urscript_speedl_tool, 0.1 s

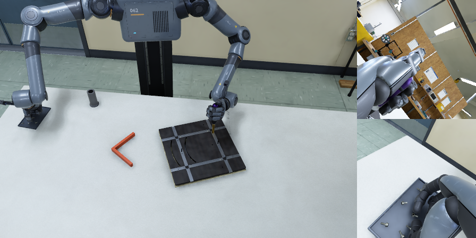R -721 1068 1020, -20 97 -13, -1 13 99, 2, tips 17 33 108, 25 60 109, 6 44 75, -13 41 67. L 104 899 909, -92 -25 -31, -36 22 90, 0, tips 69 -94 79, 25 -47 84, 6 -36 73, -13 -37 72. Base. Camera 1087, 0 73 69, 100 0 0

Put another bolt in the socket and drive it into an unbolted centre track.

speedl(in_tool([0.000, 0.000, 0.000, 0.00, 0.00, 0.00]), a=5) # right
rq_move(250) # right
set_thumb([0.000, 0.000, 0.000]) # right
set_index([0.000, 0.000, 0.000]) # right
set_middle([0.000, 0.000, 0.000]) # right
set_ring([0.000, 0.000, 0.000]) # right
speedl(in_tool([-0.003, 0.000, 0.005, 0.00, -0.02, -0.05]), a=5) # left
rq_move(255) # left
set_thumb([0.000, 0.000, 0.000]) # left
set_index([0.000, 0.000, 0.000]) # left
set_middle([0.000, 0.000, 0.000]) # left
set_ring([0.000, 0.000, 0.000]) # left
set_base([0.000, 0.000, 0.00])
